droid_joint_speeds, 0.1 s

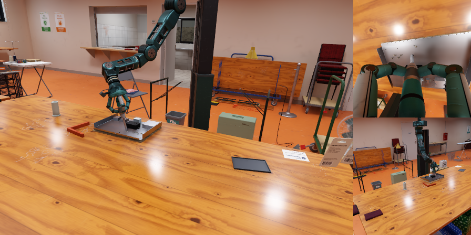R joints -35 30 48 53 -79 95, 374 350 115, -22 13 -97, 34 -92 -20, 24, tips 0 -21 135, 18 10 134, -17 10 134. Torso joints 816. Base. Camera 231 1474 494, -12 -93 -34, -99 11 5

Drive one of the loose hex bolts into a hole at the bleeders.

[-0.01, -0.03, 0.08, -0.01, 0.03, 0.13, 0.94, 0.000, 0.000, 0.000, 0.000, 0.000, 0.000, 0.000, 0.000, 0.000, 0.000, 0.000, 0.000, 0.00]
